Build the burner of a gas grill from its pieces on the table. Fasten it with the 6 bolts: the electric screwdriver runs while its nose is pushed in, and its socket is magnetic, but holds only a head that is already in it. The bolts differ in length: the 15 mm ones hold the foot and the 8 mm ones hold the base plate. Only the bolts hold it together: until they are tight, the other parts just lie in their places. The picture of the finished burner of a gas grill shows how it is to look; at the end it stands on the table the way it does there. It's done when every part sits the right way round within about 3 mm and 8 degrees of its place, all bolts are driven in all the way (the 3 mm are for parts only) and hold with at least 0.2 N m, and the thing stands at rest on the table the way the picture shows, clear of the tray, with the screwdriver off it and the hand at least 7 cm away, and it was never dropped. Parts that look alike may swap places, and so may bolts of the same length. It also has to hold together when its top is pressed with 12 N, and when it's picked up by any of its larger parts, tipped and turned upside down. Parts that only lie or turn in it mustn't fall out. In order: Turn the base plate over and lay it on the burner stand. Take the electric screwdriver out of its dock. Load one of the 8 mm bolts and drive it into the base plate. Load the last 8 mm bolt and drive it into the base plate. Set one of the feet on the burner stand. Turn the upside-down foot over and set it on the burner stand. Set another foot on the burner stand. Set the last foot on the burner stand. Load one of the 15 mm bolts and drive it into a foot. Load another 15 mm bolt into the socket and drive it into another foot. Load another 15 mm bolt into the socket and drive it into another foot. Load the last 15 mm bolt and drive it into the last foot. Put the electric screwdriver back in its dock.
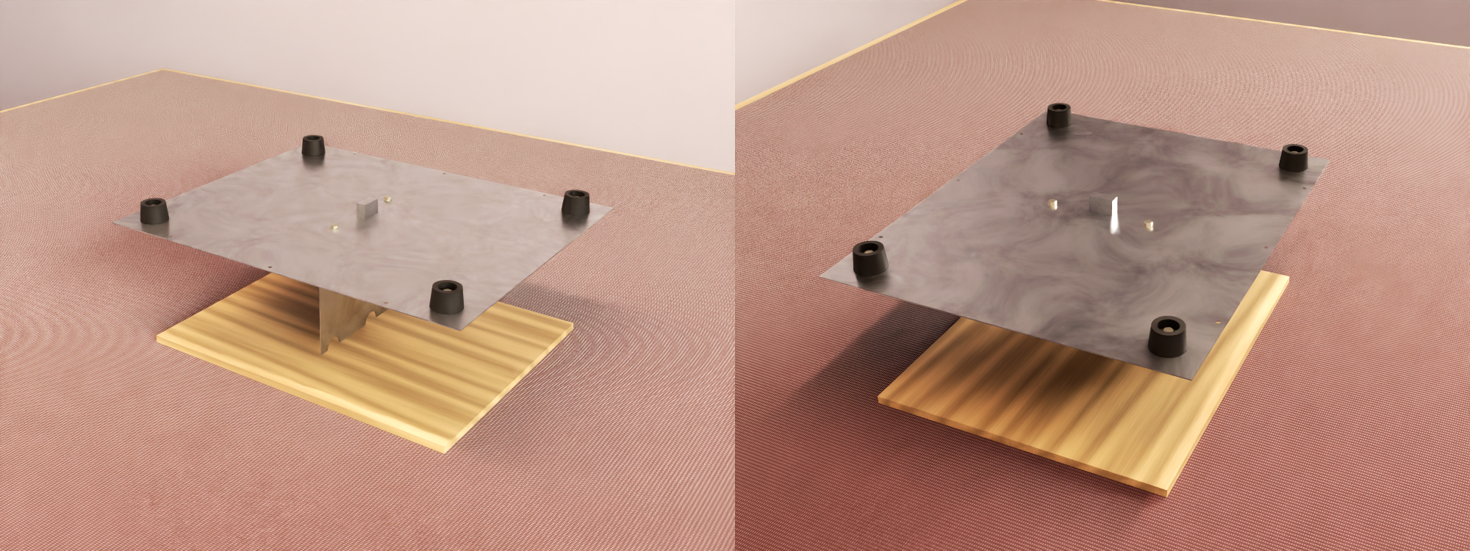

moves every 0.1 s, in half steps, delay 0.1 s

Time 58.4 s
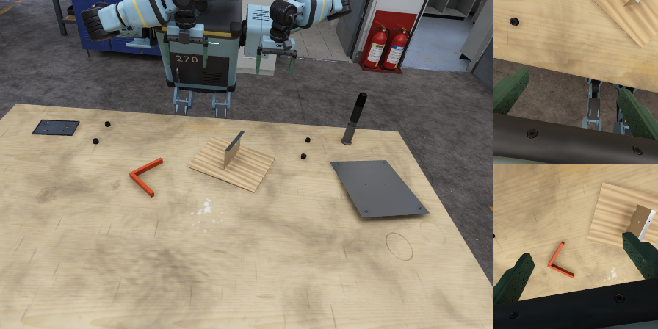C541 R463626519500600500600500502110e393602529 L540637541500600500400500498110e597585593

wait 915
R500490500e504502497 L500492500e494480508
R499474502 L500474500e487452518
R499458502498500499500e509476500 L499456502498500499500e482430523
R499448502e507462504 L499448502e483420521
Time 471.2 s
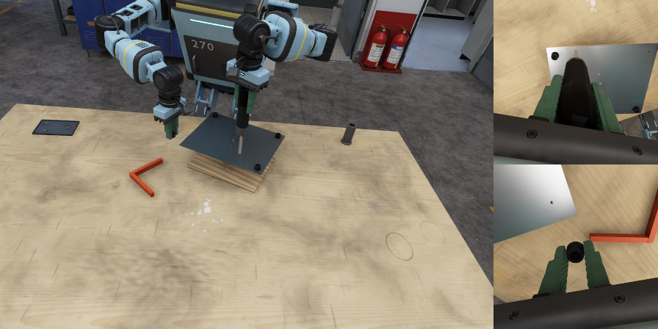C541 R458677485501600500451500413021e402612535 L512626456501600501422500563033e567592506

R552502485
R530514493
R513518495
R503516499
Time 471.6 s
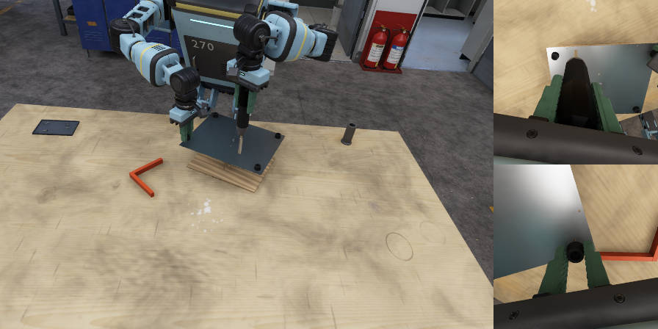C541 R468678482500600500451500413021e411613534 L512626456501600501422500563033e567592506

R502510501
hold
hold
R500500500
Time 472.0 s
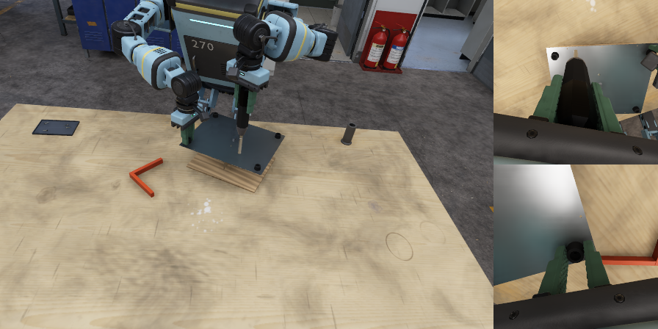C541 R468679482501600500451500413021e411614534 L512626456501600501422500563033e567592506

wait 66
R500504500
R500506500
R500508500
hold
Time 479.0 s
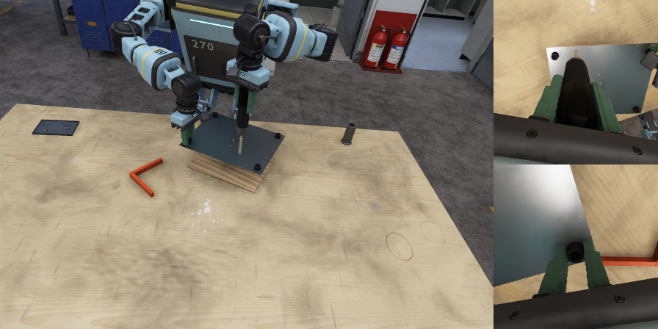C541 R468680482501600500451500413021e411614534 L512626456501600501422500563033e567592506

R500504500
R500504500500500500515
R499502502500500500510
R499500502
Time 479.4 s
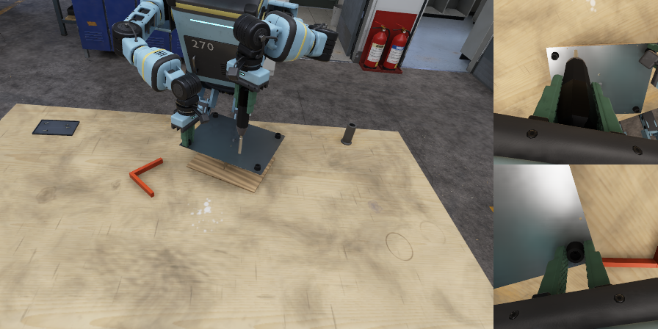C541 R468681482501600500451500413028e411615534 L512626456501600501422500563033e567592506

hold
hold
R500496500
R500492500
R500482500
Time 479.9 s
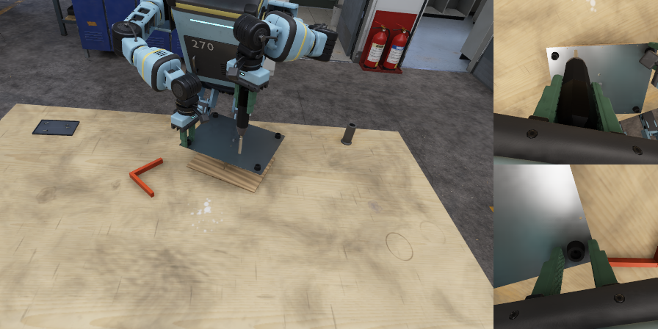C541 R468681482501600500451500413031e411615534 L512626456501600501422500563033e567592506

R497474501500500500479
R488472503
R474478507500498500500
R451488514500496500500
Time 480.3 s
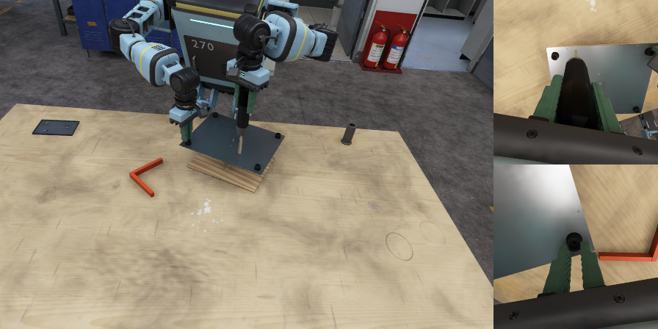C541 R466676483501600500451500413009e409612534 L512626456501600501422500563033e567592506

R431498518500494500500
R413508522502494501500
R405514527502494501500
R400518527500494500500e415498537
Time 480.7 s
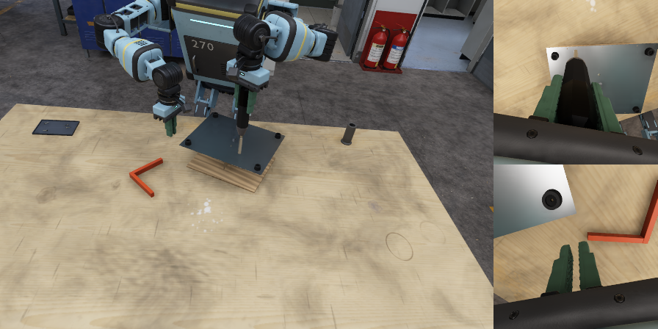C541 R450676487500600500455500411010e396611537 L512626456501600501422500563033e567592506

R400518527500494500500
R401516525500494500500
R403518526502494501500
R401518525502494501500
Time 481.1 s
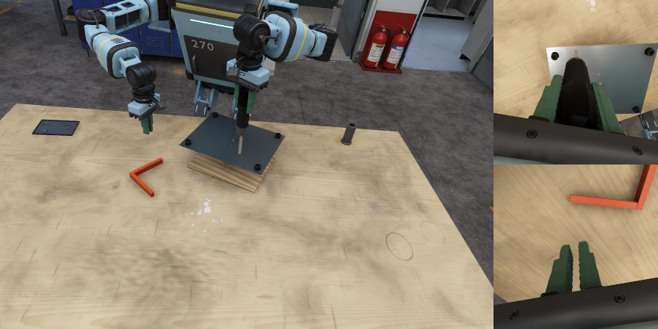C541 R429680492500600499459500409010e378612546 L512626456501600501422500563033e567592506

R401518525500494500500
R403518526500494500500
R400520527500494500500
R401520525500492500500
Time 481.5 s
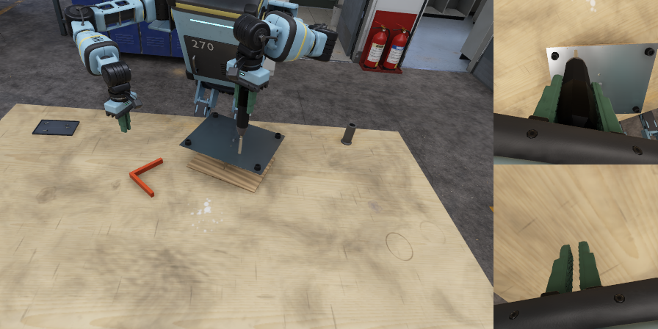C541 R408684498500600500464500407010e364613557 L512626456501600501422500563033e567592506

R401520525500494500500e457498552
R401518525500494500500
R400516527500494500500
R400516527502494501500
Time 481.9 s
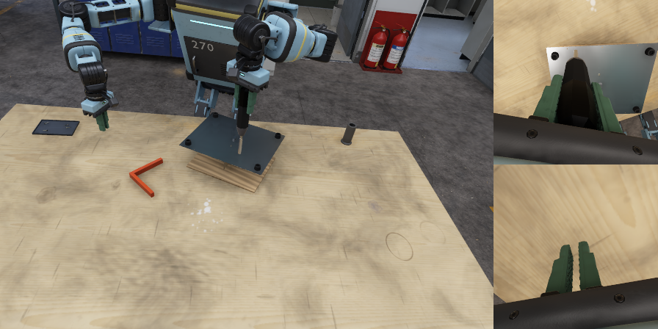C541 R386688503501600500468500405010e354614569 L512626456501600501422500563033e567593506

R398518526501494503500
R402518523499494502500
R402518523500494500500
R401518525500494500500
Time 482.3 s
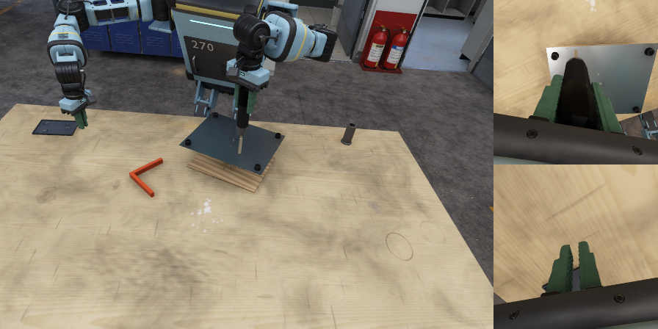C541 R364692508500600500473500404010e349615580 L512626456501600501422500563033e567593506

R400518527500494500500e488500530
R401518525500492500500
R401518525499492502500
R404520524499494502500
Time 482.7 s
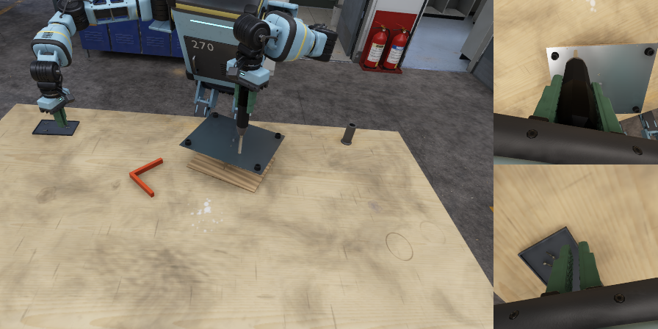C541 R340696514500600500479500402010e346617587 L512626456501600501422500563033e567592506

R406518523500496500500
R424520519500496500500
R443526517499496502500
R464526509
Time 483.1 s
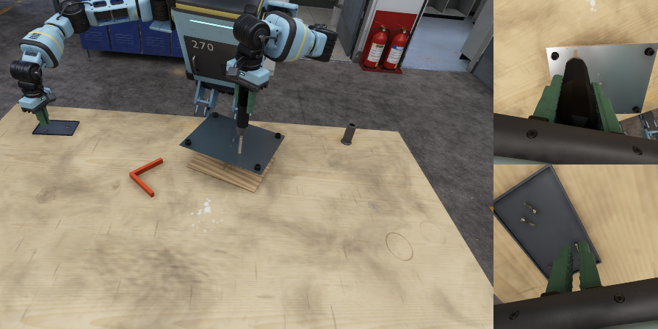C541 R324700518501600500482500402010e346619588 L512626456501600501422500563033e567592506

R482524505500498500500
R493518501
R498512499
hold
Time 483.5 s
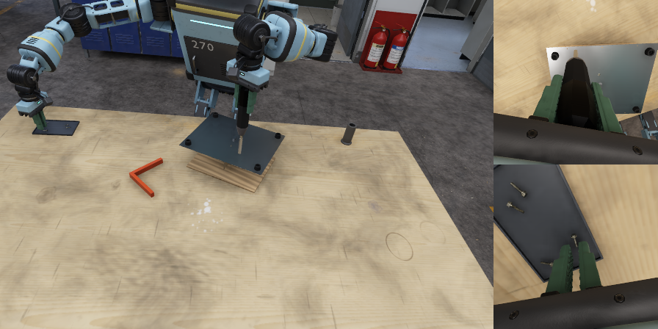C541 R321705519501600500483500401010e347622586 L512626456501600501422500563033e567592506

R502502501
hold
hold
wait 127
R500502500500496500500
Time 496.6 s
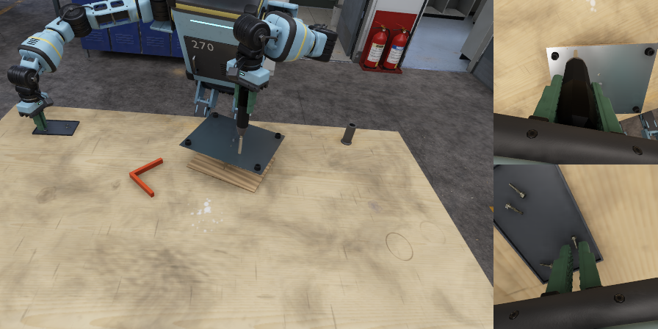C541 R321706519500600500483500401010e347622586 L512626456501600501422500563033e567592506

R498502499500490500500
R499502497500492500500
R500502500500494500500
R500504500
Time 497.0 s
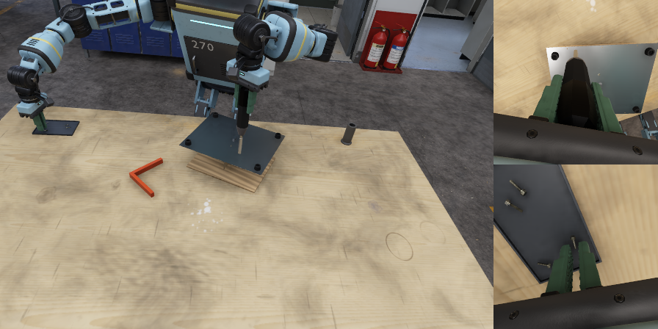C541 R321706519500600500488500401010e347622586 L512626456501600501422500563033e567592506

R500506500
R500508500
R500508500
R500506500
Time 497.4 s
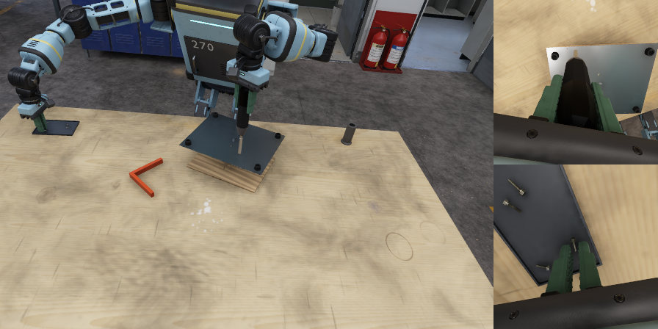C541 R321708519500600500489500401010e347623585 L512626456501600501422500563033e567592506

R500504500
hold
hold
R500502500500500500491
hold
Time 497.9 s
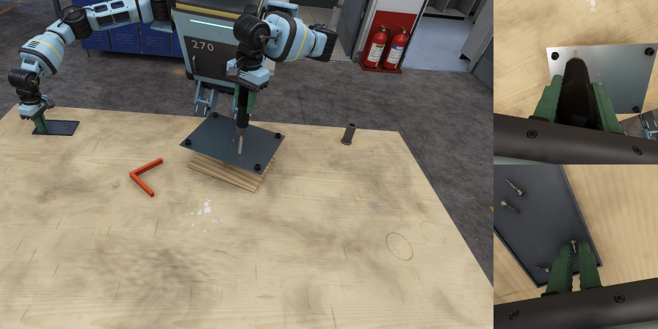C541 R321708519500600500489500401009e348624585 L512626456501600501422500563033e567592506

hold
hold
hold
hold
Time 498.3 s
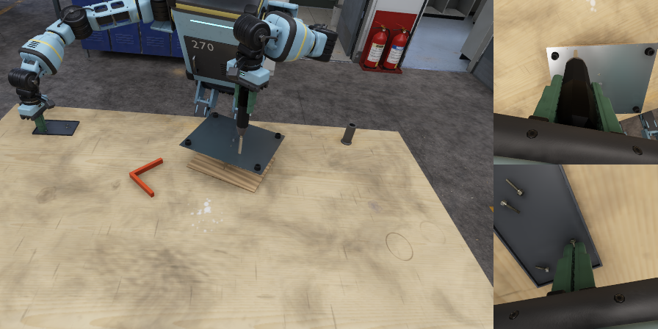C541 R321708519500600500489500401001e348624585 L512626456501600501422500563033e567592506

hold
hold
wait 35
R500496500 L493498505
R502490501 L484496510501500503500
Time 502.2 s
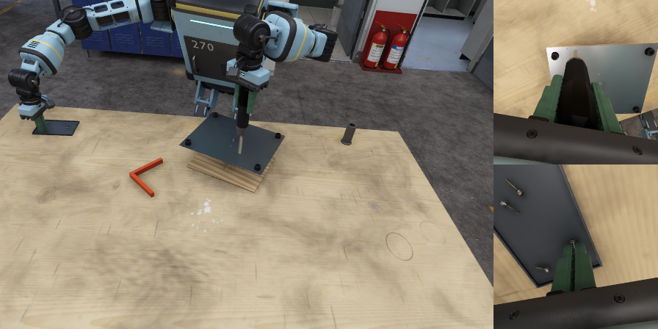C541 R321708519500600500489500401002e348623585 L512626457501600501422500563033e567593506

R511480501499500497500 L470496521502500505500
R521472502499502493500 L456494532503500508500
R539466501498502486500 L441496543502500510500
R559466502496502480500 L433496547503500512500
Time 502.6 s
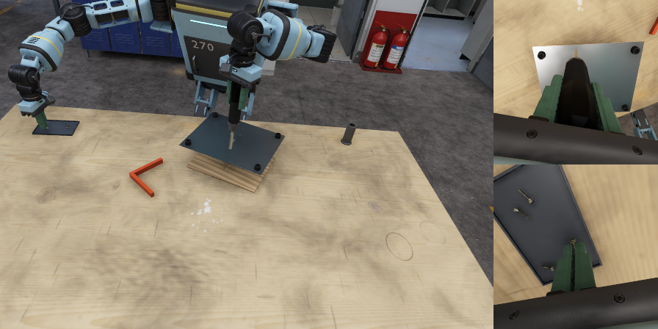C541 R324703519504600499488500401002e346622587 L505626461496600502422495563033e566593506

R577466502494504475500e489482528 L427496549503500512500e484502497
R588468503494504471500 L429496550503500512500
R592468503495504469500 L428496552503500512500
R594470504496504467500 L428498552505500513500
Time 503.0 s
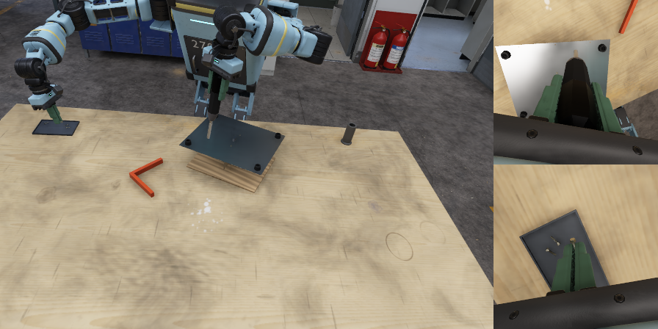C541 R341696519522597495485498401002e344618593 L489625472487599504423487563033e562594505

R595468502494504466500 L427498549505500513500e473502496
R598468501493504468500 L427498549505500513500
R598468501493504468500 L426498551503500512500
R597470503494504466500 L426500551503500512500
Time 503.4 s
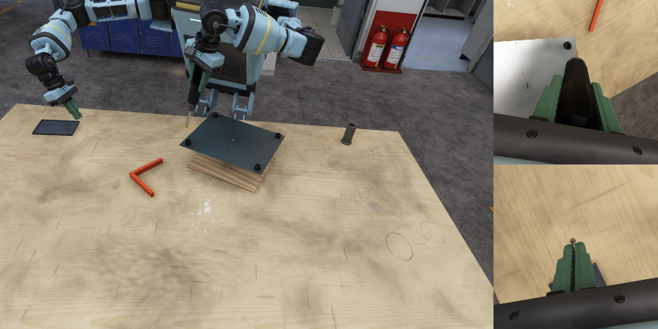C541 R362689519544589490482498402002e343618598 L473626483478597507425478562033e556595504

R596468500494504466500 L426498551502502514500e466502497
R595468502495504469500 L427498549504502515500
R597466503495504469500e497500510 L427500549505500513500
R592468503493504470500 L426500551503500512500
